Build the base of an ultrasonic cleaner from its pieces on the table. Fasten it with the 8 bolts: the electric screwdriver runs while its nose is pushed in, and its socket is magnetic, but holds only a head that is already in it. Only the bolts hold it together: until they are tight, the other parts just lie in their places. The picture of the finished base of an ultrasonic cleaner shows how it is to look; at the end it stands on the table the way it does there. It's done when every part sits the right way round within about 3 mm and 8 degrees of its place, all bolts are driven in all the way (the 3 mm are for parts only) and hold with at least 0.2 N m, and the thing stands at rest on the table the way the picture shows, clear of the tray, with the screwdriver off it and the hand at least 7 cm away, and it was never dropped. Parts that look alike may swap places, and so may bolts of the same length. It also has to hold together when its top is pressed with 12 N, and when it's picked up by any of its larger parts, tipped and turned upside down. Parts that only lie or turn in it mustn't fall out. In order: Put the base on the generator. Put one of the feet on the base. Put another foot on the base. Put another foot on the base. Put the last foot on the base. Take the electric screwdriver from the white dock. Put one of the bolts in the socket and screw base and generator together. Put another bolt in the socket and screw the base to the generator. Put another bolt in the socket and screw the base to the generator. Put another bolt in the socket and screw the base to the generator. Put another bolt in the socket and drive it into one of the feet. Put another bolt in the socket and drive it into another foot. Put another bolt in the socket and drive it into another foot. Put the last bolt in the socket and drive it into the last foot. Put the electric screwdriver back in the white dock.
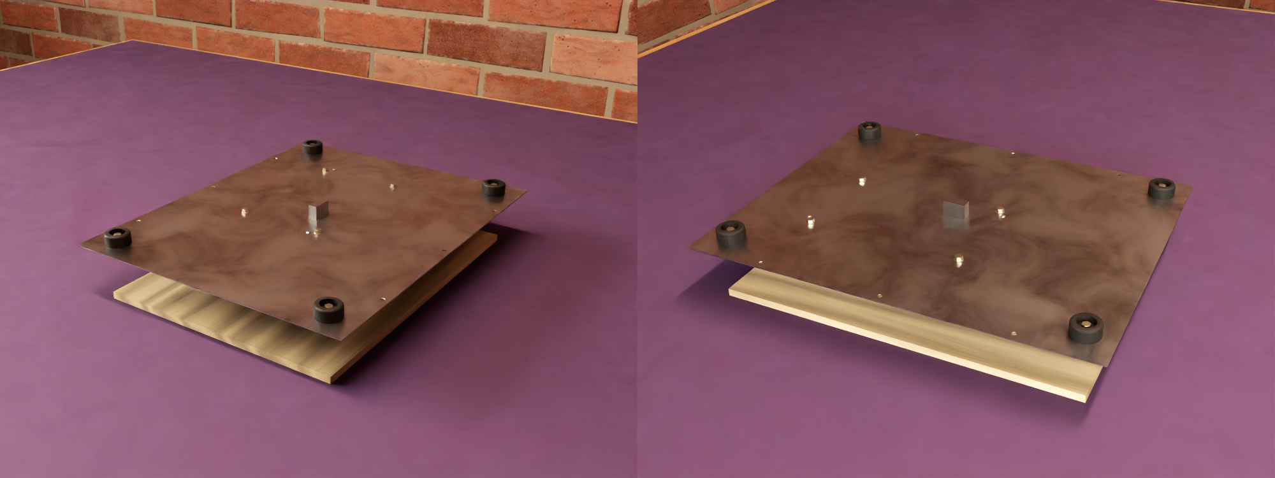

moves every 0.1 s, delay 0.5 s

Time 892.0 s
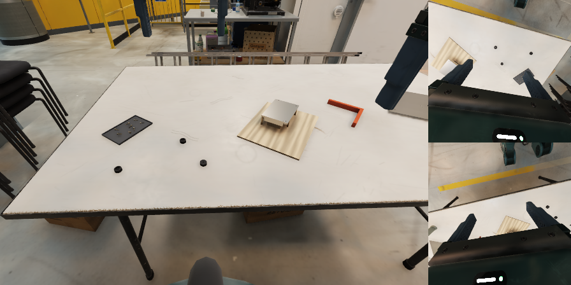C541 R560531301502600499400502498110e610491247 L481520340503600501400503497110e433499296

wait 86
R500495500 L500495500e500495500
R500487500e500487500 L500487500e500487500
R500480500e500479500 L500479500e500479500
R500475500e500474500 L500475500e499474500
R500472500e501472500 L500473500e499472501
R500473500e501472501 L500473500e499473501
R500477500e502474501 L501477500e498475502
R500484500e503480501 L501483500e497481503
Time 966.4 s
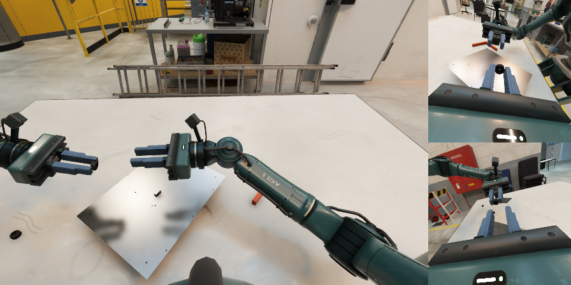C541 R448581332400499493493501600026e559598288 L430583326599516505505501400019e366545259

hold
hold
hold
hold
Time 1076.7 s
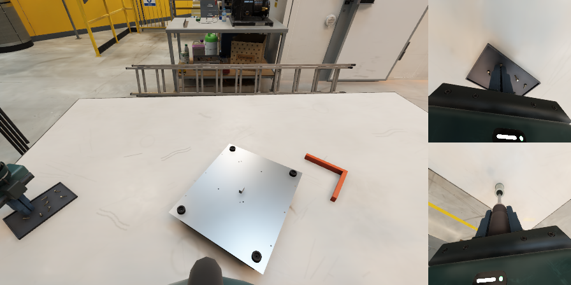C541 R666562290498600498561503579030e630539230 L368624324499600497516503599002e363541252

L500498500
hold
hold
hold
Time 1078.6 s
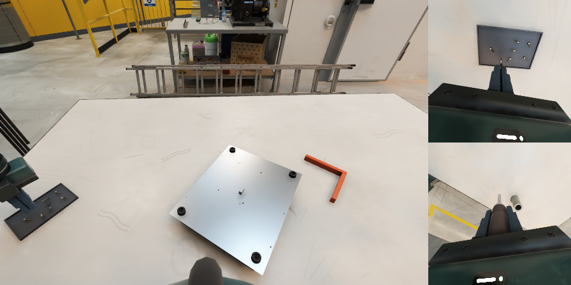C541 R637564291492600496569508572030e628533220 L383612318498600499573502568002e362540245

R447501503499506504500 L521498492504529500500
R446501504499506504500 L521497493506529499500
R446501503499505504500 L521497493508528498500
R447501503498505504500 L520498494510527497500
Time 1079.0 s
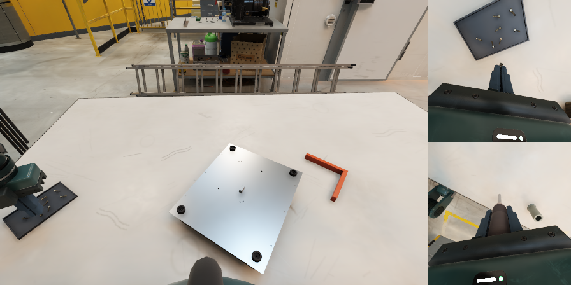C541 R614564292487599495574513566030e627526220 L393611314497600502596502529002e362540244

R446502504498506504500 L521498494513527495500
R445502504499506504500 L521497495514526494500
R445502503499505504500e494536556 L522496495514525492500
R446502504499505504500 L522496494514525491500e501508473
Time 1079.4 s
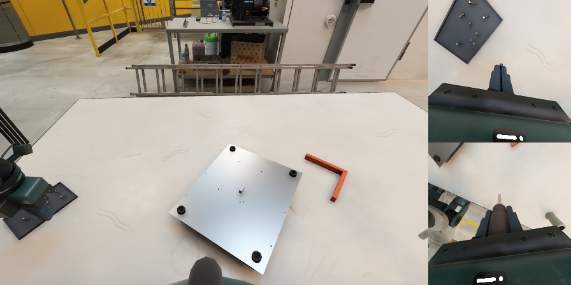C541 R591565293482598495578518560030e629530228 L402609309500599511599501485002e361541239

R446502504498506504500e481527560 L522497493513525489500
R447500503498506503500e479509552 L522496493512525488500
R447499503499506503500 L522494493512525487500e502504486
R447501503499505504500e471506547 L523496492510524487500
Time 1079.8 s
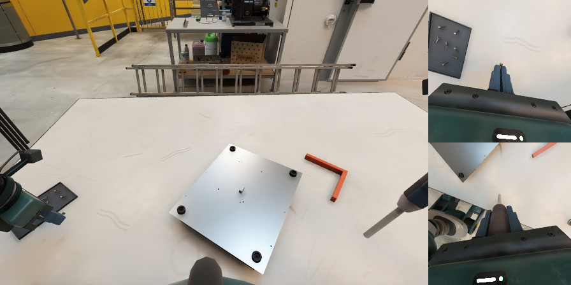C541 R568567294476597494582523553030e629544249 L412608306516595527586500448002e360543229

R447501504499505504500 L525497493508523488500e500505502
R446500504499506504500e464501542 L527498494507521489500
R446502504498506504500 L530500495506518489500
R446500504499506504500 L532500496504515490500
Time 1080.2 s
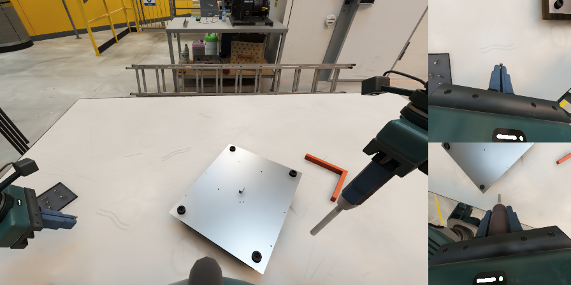C541 R545567296472596495585528545030e619552274 L421606302543584533561500421002e361545221

R447501503499506504500 L533502497503514492500
R447500503499506504500 L534502499502513492500
R447501504499506504500 L535502499502512492500e502500536
R447501504499506504500 L532502499502511493500
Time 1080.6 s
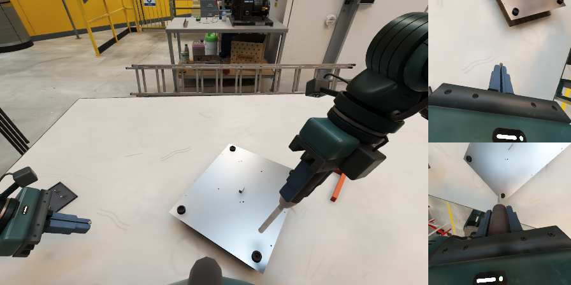C541 R522568297467594495587533538030e603554293 L432605299566571525534501406002e361545225

R447501504499505504500 L524501499501508495500
R448502504499505504500 L515500500501505496500
R452504504499505504500 L507500500
R460506504499504504500
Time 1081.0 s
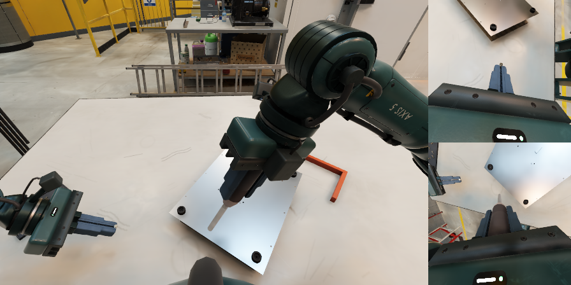C541 R499568298462592497588537530030e583553306 L446606298578562513515501401002e361543240

R475508503
R489508502500502501500
R497505501
hold
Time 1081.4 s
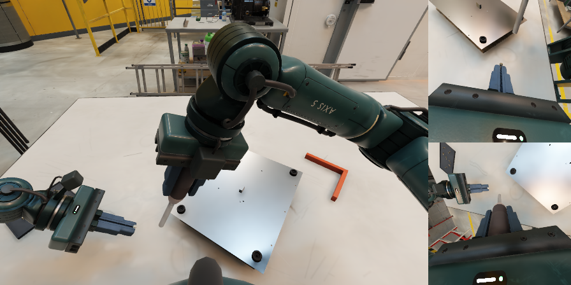C541 R477569299457590498588542523030e564552311 L453606298582557507507502400002e362542248

hold
R501499501
hold
hold
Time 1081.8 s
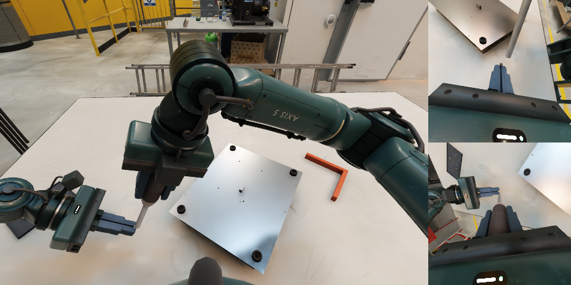C541 R470572299456590499588544520030e559554312 L453605298582557507507502400002e362542248

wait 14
R500500500
R498502502
R497503503
R497504503
R497504503 L500500500500501500500
R498504502
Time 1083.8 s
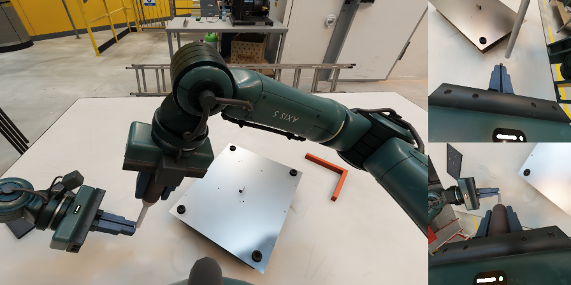C541 R470572300456590499588544520030e559554312 L453605298582557507507502400002e362542248

R498504500
R498504500
R498504500
R497505500
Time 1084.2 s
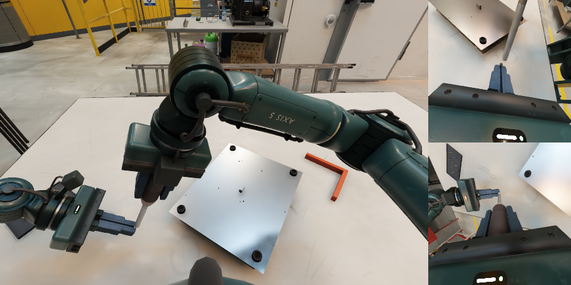C541 R469574301456590498588544520030e559555311 L453605298582557507507502400002e362542248

R497506500 L501498500500500500500
R497506500
hold
hold
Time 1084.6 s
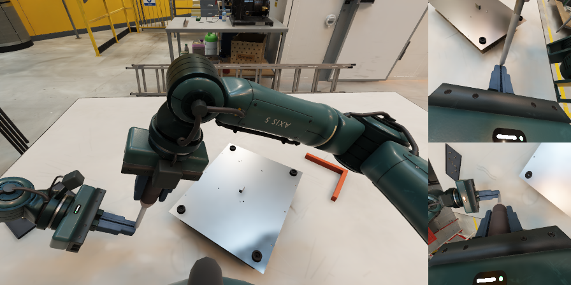C541 R468576301456590498588544520030e558555311 L453606298582557506506502400002e362542248

R499504499
hold
hold
R501500499
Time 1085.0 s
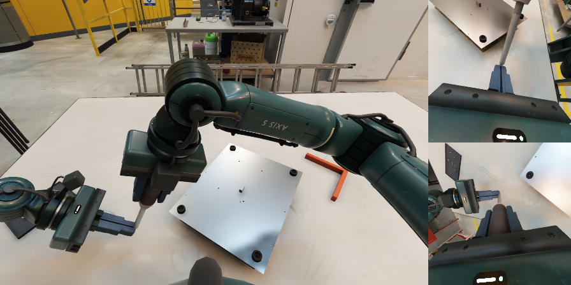C541 R467577301455589498587544520030e558556311 L452606298581558506506502400001e362542248

R501498499
R501498500
R501499500
L500499500
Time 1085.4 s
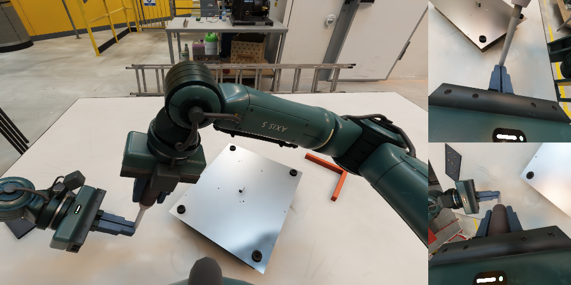C541 R467578301455589499587544520030e558556311 L453606298581558506506502400002e362542248

hold
hold
hold
hold
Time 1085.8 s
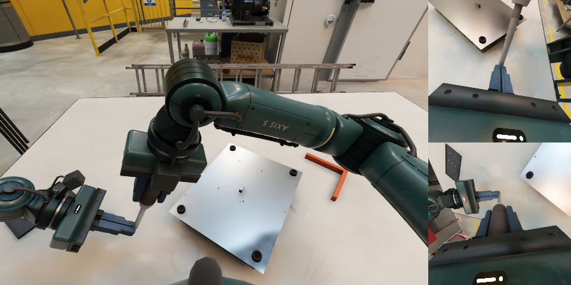C541 R468577301455589499588544520030e558556311 L453606298581558506506502400001e362542248

hold
hold
hold
hold
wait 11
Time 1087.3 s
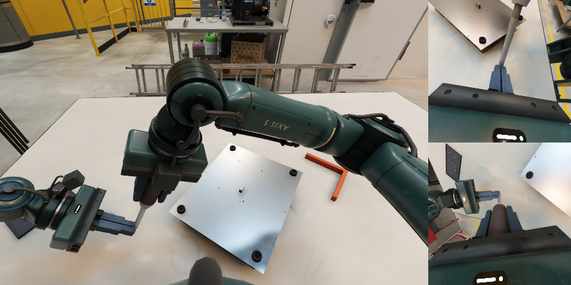C541 R468577301455589499587544520030e558556311 L453606297582558506506502400001e362542248

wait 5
L500500500500500500514
L500500500500500500513
hold
hold
hold
hold
L498499500
L493498500
R501497500 L485496500500498501503
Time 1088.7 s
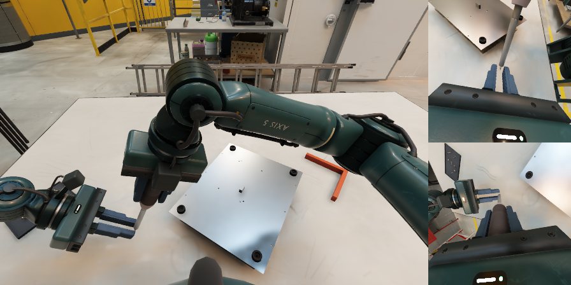C541 R468577301456590499588544520030e558556311 L453605298582558506506502400014e362542248

R503493501 L472496500499493504500
R508491506500500499500 L460496500498487508493
R518492518500500496500 L452499501497481512500e498503451
R528494530500500494500 L452501502495477515500
R533496537500500492500 L458502504493475516500
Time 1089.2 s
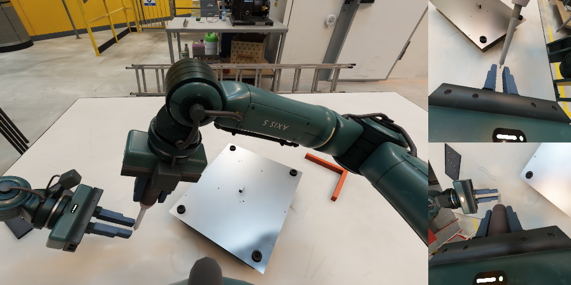C541 R468577301456590498588544520030e558556311 L450605298581558507507502400017e362542244

R534498540501500491500 L466503505491475515500
R534498541501500491500 L474504506490474514500
R534499541501500491500 L479504507489473514500
R535499542501500491500 L481503506488473513500
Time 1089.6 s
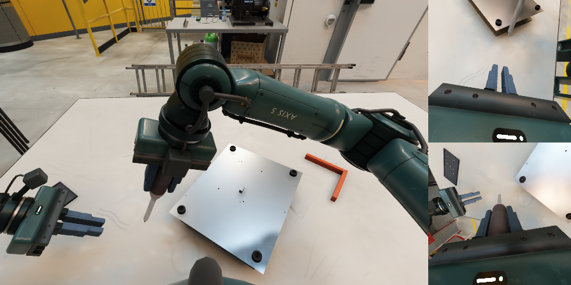C541 R475574308460592498590539520030e564553311 L431605298567571524533501406010e361545225

R534498542500500491500e510480499 L481503505488473512500
R534498542500500491500 L482503504487473510500
R534497542501500491500e503480499 L482503504486473508500
R534498541501500490500e501477499 L482503504485473507500
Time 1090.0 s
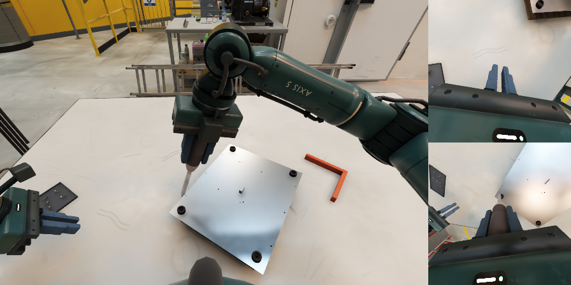C541 R490574326473596499594527521030e570549310 L420606301538586533566499425010e361544221

R532500539501500491500 L482502503485473506500
R525505531501500493500 L483502502486473504500
R517510521501500495500 L484502502488472503500
R508512510 L484502503490471502500
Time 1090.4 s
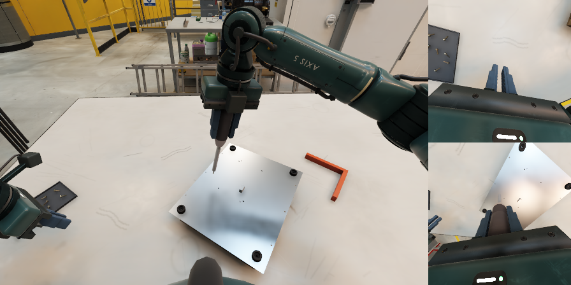C541 R505572344486599499597514521030e573540310 L413607304513596525590499457010e360543230

R502511503 L483502505493470501500
L482502506497469501500
L483501505499469500500
L483501506500469500500
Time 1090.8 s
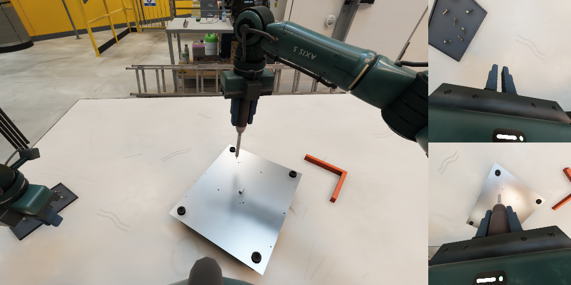C541 R516576358497600499598503521030e571537310 L405609307500600506600500497010e361542240

L483501507500468500500
L483502507500468500500
L483502506500469500500
L483501506500469501500
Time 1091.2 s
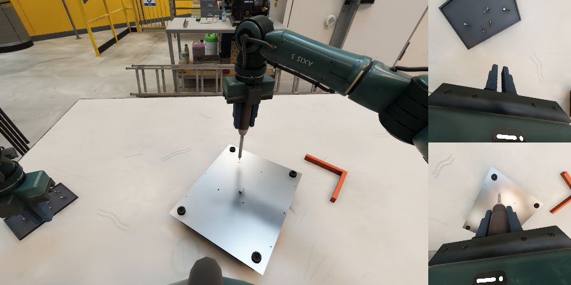C541 R516579359497600500598503521030e572539310 L397610310498600499591502542010e361542243

L483501506500469501500
R500500500 L483501507500469500500
L483502507500468500500
L483502507500468500500
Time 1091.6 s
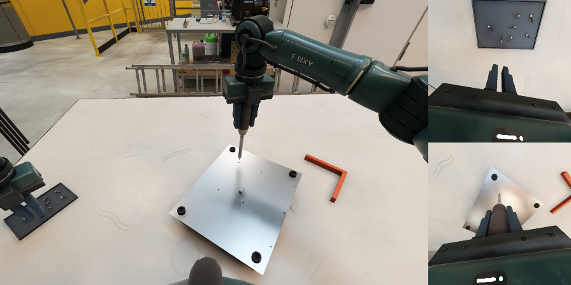C541 R516579359497600500598503521030e572539310 L389611314499600498562502579010e361542242

L484502506500470500500
L486505505500474501500
L488509504501479501500
L493512503501488500500
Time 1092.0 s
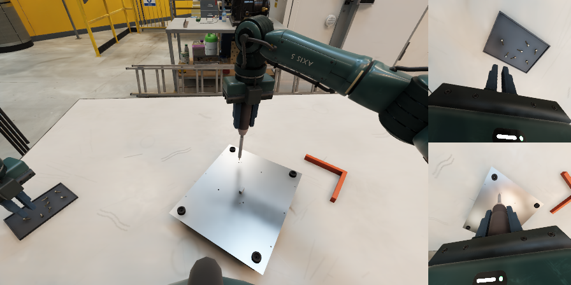C541 R516579359497600500598503521030e572539310 L380611317500600498519502598010e361542243

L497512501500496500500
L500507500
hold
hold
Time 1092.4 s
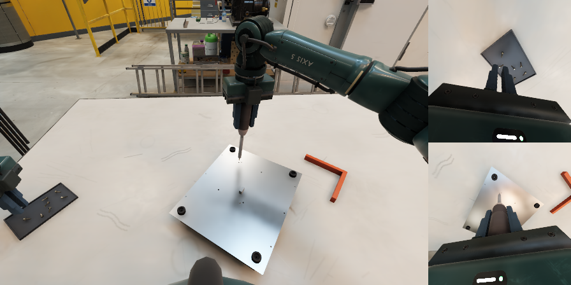C541 R516579359497600500598503521030e572539310 L373614319500600498479502598010e362543244

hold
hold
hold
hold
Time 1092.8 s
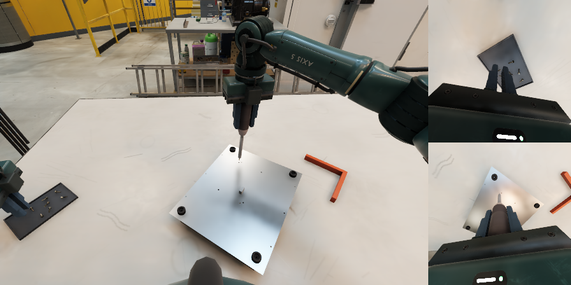C541 R516579359497600500598503521030e572539310 L372617319500600498476502597010e362543245

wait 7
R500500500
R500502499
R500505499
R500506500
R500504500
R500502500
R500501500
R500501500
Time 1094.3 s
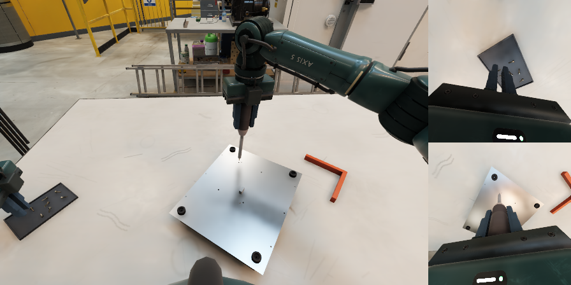C541 R516580358497600500598503521030e572539310 L372617319500600498476502597010e362543245

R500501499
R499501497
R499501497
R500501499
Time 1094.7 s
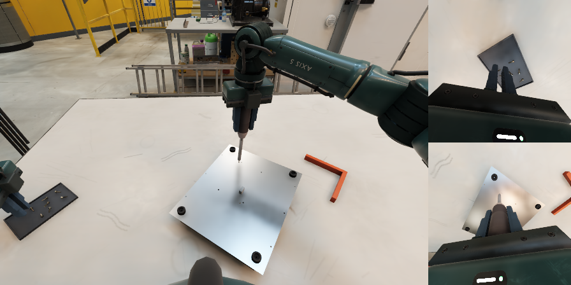C541 R516581358497600500598503521030e572540310 L372617319500600498476502597010e362543245

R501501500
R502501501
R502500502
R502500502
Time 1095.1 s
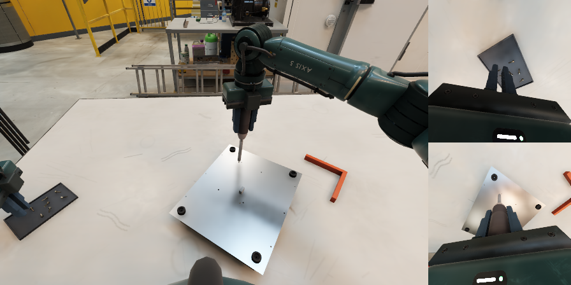C541 R516582358497600501598502521030e572541310 L372617319500600498476502597010e362543245

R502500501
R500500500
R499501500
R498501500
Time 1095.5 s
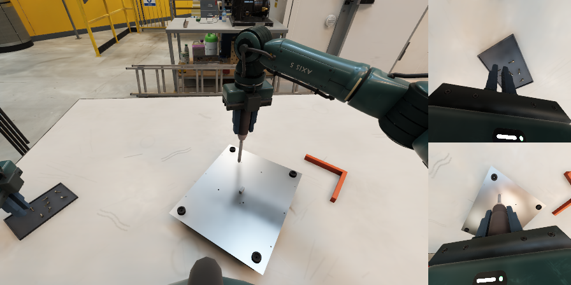C541 R516583358497600500598503521030e573541310 L372617319500600498476502597010e362543245

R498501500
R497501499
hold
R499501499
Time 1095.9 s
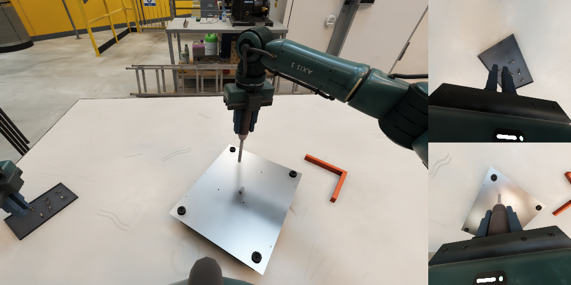C541 R517583359496600500598503521030e572541310 L372617319500600498476502597010e362543245

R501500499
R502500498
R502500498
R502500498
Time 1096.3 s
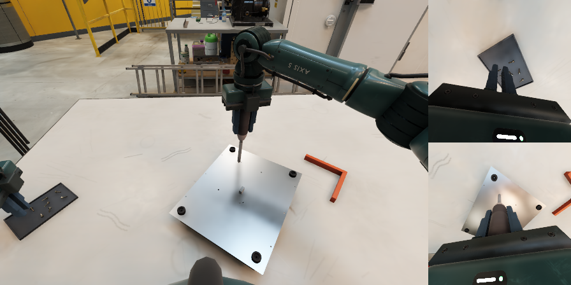C541 R516583359498600500598502521030e571541311 L372617319500600498476502597010e362543245

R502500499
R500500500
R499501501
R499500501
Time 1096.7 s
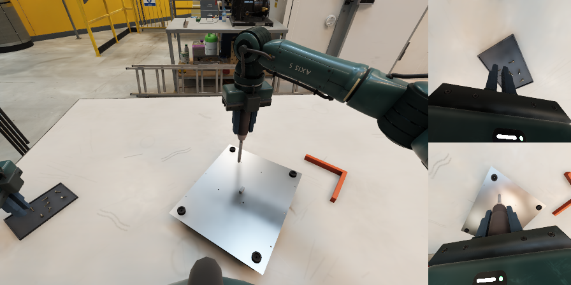C541 R516583358497600501598503521030e573541310 L372617319500600498476502597010e362543245

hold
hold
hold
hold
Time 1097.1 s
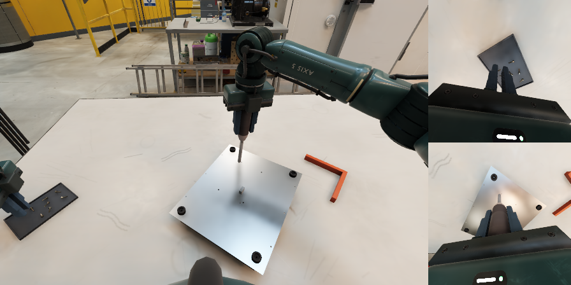C541 R516583358497600501598503521030e572541310 L372617319500600498476502597010e362543245

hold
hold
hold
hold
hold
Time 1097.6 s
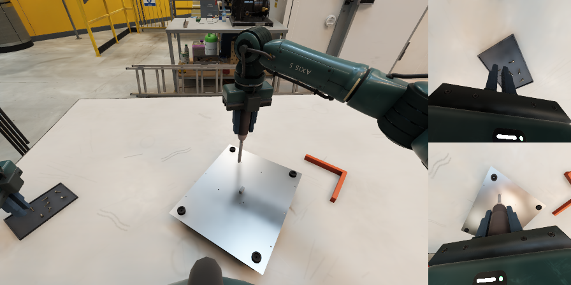C541 R516583358497600500598503521030e572541310 L372617319500600498476502597010e362543245

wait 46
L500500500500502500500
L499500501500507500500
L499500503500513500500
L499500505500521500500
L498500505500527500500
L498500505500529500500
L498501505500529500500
